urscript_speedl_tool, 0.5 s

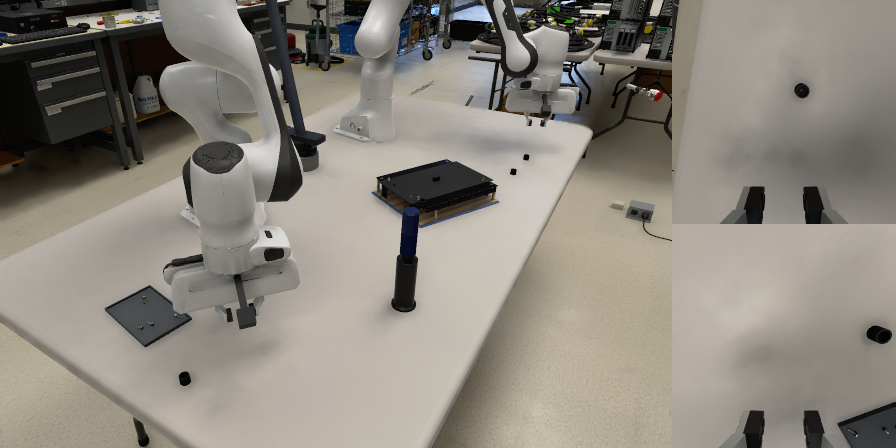R -162 535 617, 0 100 1, -95 0 -33, 29. L 634 513 1489, 0 100 0, -98 0 19, 29. Camera 1375, 0 51 86, 100 1 0

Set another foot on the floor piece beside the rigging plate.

speedl(in_tool([0.078, 0.169, 0.049, 0.00, 0.01, 0.04]), a=5) # right
rq_move(161) # right
speedl(in_tool([0.000, 0.000, 0.000, 0.00, 0.00, 0.00]), a=5) # left
rq_move(164) # left
